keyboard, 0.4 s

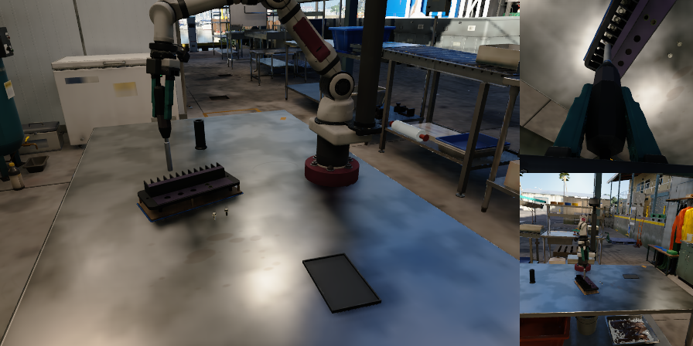R -260 229 928, -11 98 -16, 84 0 -54, 33. Camera 480, -1 40 92, 100 2 0

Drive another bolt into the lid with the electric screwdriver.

> d28 f6 s27 q5 x33
